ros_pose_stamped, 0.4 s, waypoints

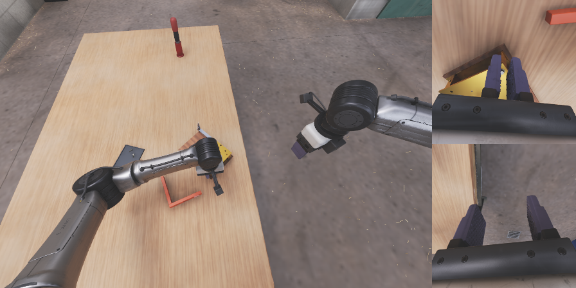R 451 -251 276, 0 0 -100, 46 -89 0, 60. L 437 33 58, -4 -1 -100, -17 98 0, 12. Base. Head 2 62. Camera 224 2 703, 47 2 -88, 3 -100 0
right_pose: {position: {x: 0.4507, y: -0.2506, z: 0.2757}, orientation: {x: -0.972, y: -0.236, z: 0.000, w: 0.002}}
right_gripper: {position: 0.0598}
left_pose: {position: {x: 0.4365, y: 0.0326, z: 0.0580}, orientation: {x: 0.087, y: -0.996, z: 0.002, w: 0.018}}
left_gripper: {position: 0.0122}
base: {forward: 0.0000, left: 0.0000, turn_left: 0.000}
head: {pan: 0.035, tilt: 1.083}

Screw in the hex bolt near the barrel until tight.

right_pose: {position: {x: 0.4506, y: -0.2508, z: 0.2759}, orientation: {x: -0.972, y: -0.236, z: 0.001, w: 0.002}}
left_pose: {position: {x: 0.4418, y: 0.0245, z: 0.0576}, orientation: {x: 0.494, y: -0.869, z: 0.007, w: 0.015}}
left_gripper: {position: 0.0121}
head: {pan: 0.032, tilt: 1.082}
